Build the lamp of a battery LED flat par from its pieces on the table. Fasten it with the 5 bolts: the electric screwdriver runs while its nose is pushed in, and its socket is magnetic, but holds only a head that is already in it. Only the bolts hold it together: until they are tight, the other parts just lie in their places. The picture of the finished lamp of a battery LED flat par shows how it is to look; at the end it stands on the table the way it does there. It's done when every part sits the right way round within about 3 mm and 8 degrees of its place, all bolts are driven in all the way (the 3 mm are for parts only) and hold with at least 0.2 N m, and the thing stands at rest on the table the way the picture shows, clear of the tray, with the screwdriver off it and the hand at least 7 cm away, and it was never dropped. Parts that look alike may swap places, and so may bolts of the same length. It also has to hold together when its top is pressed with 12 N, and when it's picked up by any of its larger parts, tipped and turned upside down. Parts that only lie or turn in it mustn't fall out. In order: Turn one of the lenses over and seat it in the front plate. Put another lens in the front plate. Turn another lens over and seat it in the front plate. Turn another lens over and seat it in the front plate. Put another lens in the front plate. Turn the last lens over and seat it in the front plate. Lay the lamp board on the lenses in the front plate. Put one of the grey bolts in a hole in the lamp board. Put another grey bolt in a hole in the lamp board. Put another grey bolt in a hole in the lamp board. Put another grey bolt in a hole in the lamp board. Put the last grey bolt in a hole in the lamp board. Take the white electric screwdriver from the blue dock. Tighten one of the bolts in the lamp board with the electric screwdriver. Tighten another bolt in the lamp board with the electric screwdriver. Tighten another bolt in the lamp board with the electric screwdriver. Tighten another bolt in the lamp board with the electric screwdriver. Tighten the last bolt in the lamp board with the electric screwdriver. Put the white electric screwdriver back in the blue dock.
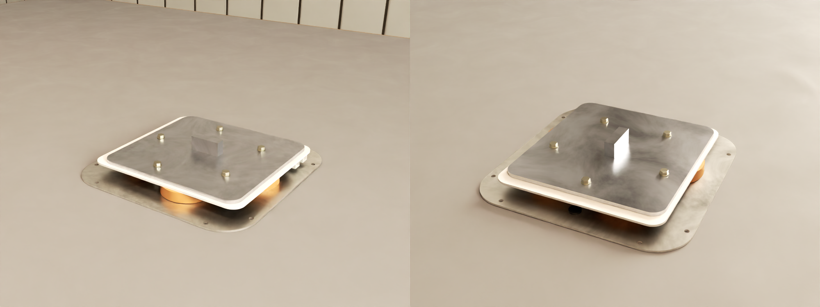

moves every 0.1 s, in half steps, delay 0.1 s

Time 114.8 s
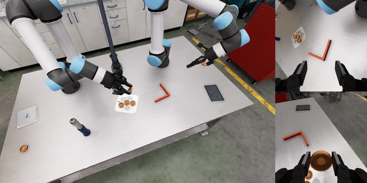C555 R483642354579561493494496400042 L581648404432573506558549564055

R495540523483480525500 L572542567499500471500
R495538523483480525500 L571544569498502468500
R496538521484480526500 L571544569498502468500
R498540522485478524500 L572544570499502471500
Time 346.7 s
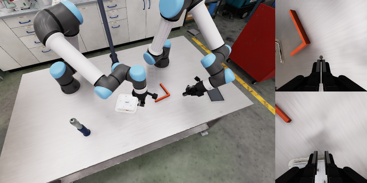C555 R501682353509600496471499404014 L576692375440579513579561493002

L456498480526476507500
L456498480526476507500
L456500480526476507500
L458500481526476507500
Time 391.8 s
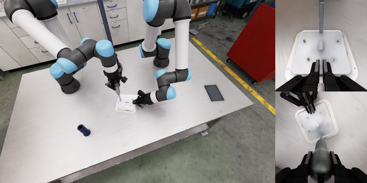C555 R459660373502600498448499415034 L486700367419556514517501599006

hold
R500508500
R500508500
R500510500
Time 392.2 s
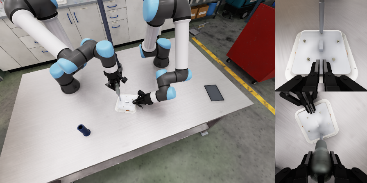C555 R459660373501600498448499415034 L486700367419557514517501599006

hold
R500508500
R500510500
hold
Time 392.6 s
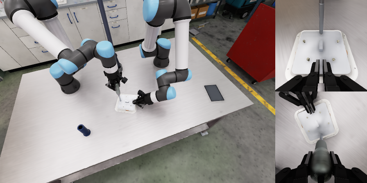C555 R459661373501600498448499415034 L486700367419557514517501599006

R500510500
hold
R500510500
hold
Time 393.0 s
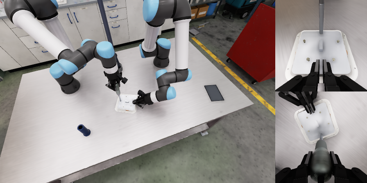C555 R459661373501600498448499415034 L486700367419557514517501599006

R499512502
hold
hold
hold
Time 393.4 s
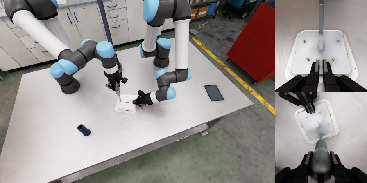C555 R459662373501600498448499415034 L486700367419557514517501599006

hold
hold
R500512500
hold
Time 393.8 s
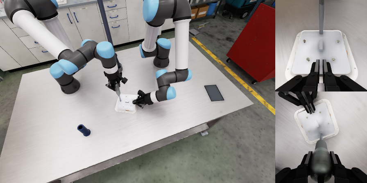C555 R459662373501600498448499415034 L486700367419557514517501599006

hold
hold
hold
hold
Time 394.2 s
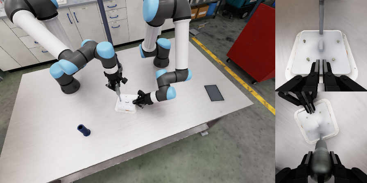C555 R459662373501600498448499415034 L486700367419557514517501599006

hold
R500512500
hold
hold
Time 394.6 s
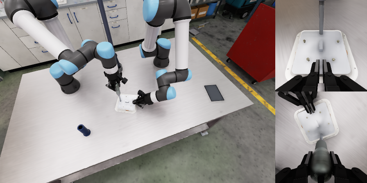C555 R459662373501600498448499415034 L486700367419557514517501599006

hold
hold
hold
R499512502
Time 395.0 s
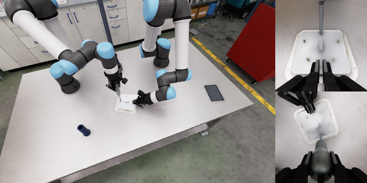C555 R459662373501600498448499415034 L486700367419557514517501599006

hold
hold
hold
hold
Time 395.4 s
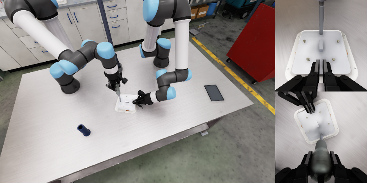C555 R459662373501600498448499415034 L486700367419557514517501599006

hold
hold
hold
R500512500
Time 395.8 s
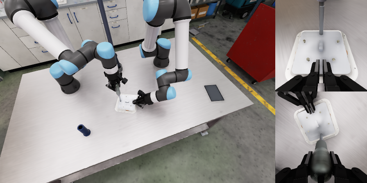C555 R459662373501600498448499415034 L486700367419557514517501599006

hold
hold
hold
hold
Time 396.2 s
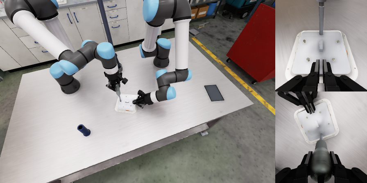C555 R459662373501600498449499414034 L486700367419557514517501599006

hold
hold
R499510502
R499506502
R499502502
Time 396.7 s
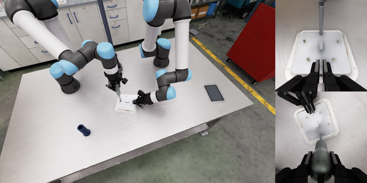C555 R459662373501600498448499415034 L486700367419557514517501599006

R500498500
R500494500
R499492502
R499490502
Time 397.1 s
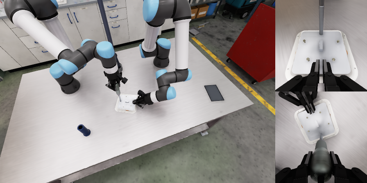C555 R459661373501600498448499415034 L486700367419557514517501599006

R502488501
hold
R500492500 L498510503
hold
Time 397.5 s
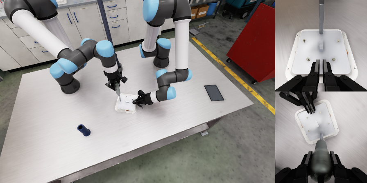C555 R459660373502600498448499415034 L486700367419557514517501599006

hold
hold
L498510503
L498512503
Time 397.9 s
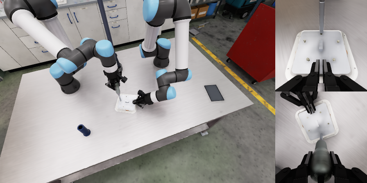C555 R459660373502600498448499415034 L486700367419557514517501599006

hold
hold
hold
L498510503
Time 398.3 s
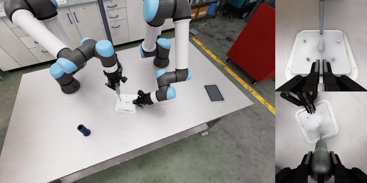C555 R459660373502600498448499415034 L486700367419557514517501599006

hold
hold
hold
hold
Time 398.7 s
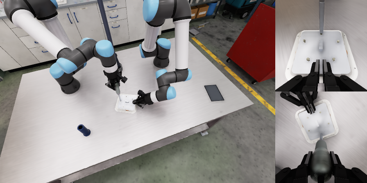C555 R459660373502600498448499415034 L486700367419557514517501599006

hold
hold
hold
hold
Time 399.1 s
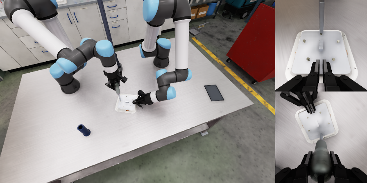C555 R459660373502600498448499415034 L486700367419557514517501599006

hold
hold
hold
hold
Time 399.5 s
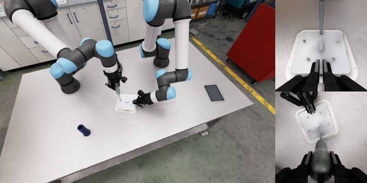C555 R459660373502600498448499415034 L486700367419557514517501599006

hold
hold
hold
hold
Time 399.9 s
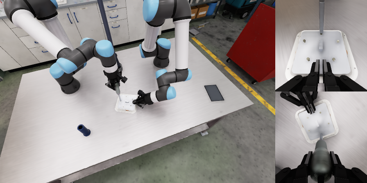C555 R459660373502600498448499415034 L486700367419557514517501599006

hold
hold
hold
hold
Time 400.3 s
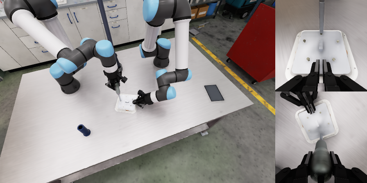C555 R459660373502600498448499415034 L486700367419557514517501599006

hold
hold
hold
hold
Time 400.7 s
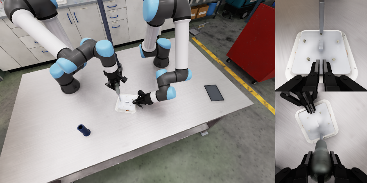C555 R459660373502600498448499415034 L486700367419557514517501599006

hold
hold
hold
hold
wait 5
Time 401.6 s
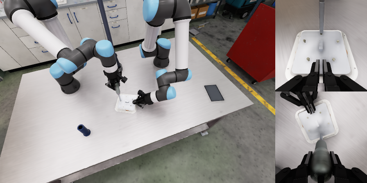C555 R459660373502600498448499415034 L486700367419557514517501599006

hold
hold
hold
hold
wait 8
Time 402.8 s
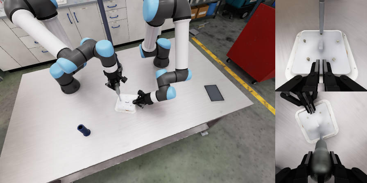C555 R459660373502600498448499415034 L486700367419557514517501599006

hold
hold
hold
hold
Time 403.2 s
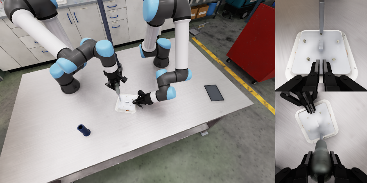C555 R459660373502600498448499415034 L486700367419557514517501599006

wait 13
L499512502
hold
hold
L498510503
hold
hold
hold
hold
L499512502
hold
hold
L498510503
hold
hold
hold
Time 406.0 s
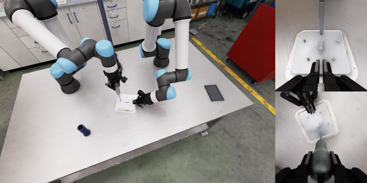C555 R459660373502600498448499415034 L486700367419557514517501599006

hold
L499512502
hold
R500498500
R500488500 L498510503
R503474499
R515472490
R528482482501500498500
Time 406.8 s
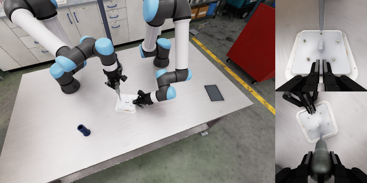C555 R460656373502600498448499415034 L486700367419557514517501599006

R544492470
R560498464501500498500
R558500465503500499500 L499512502
R552500468504500498500
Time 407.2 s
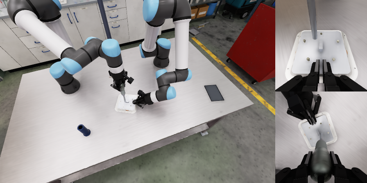C555 R470655366502600499448501415034 L486700367419557514517501599006

R534504479
R516512489 L498510503
R508510495
hold
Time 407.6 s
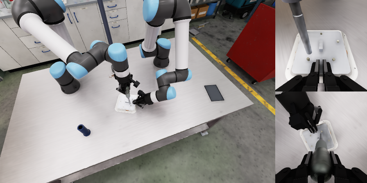C555 R476657362503600501448502415034 L486700367419557514517501599006

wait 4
L499512502
hold
hold
L498510503
hold
hold
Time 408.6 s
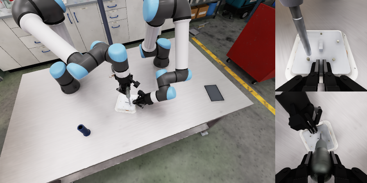C555 R477657362503600501448502415034 L486700367419557514517501599006

hold
hold
L499512502
hold
hold
L498510503
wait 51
R501500498
R506506494
R507510492 L499512502
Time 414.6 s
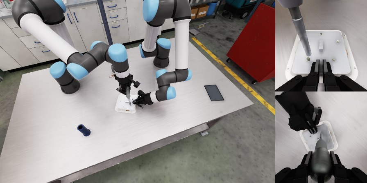C555 R477657362503600501448502415034 L486700367419557514517501599006

R505510496
R501506498
R500504500 L498510503
R500504500
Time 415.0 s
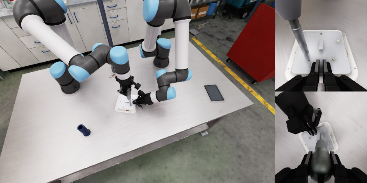C555 R478659361503600501448502415034 L486700367419556514517501599006

R500504500
R500502500
hold
hold
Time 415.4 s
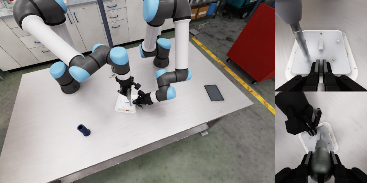C555 R478660361503600501448502415034 L486700367419557514517501599006

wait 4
R500504500
R500510500
R500512500
R500512500 L499512502
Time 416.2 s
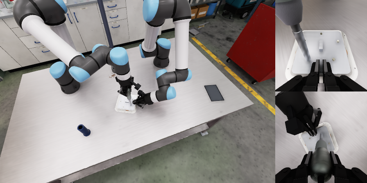C555 R478661361504600501448503415034 L486700367419557514517501599006

hold
R500510500
L499510502
R499510502
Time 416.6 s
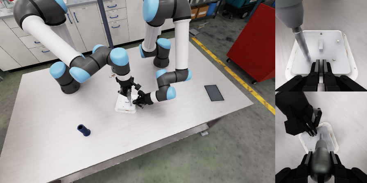C555 R478661361503600501448503415034 L486700367419557514517501599006

R501512503
hold
hold
hold
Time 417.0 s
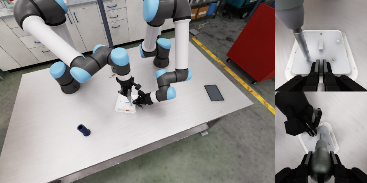C555 R478661361503600501448502415034 L486700367419557514517501599006

hold
R500512500
hold
R499512502
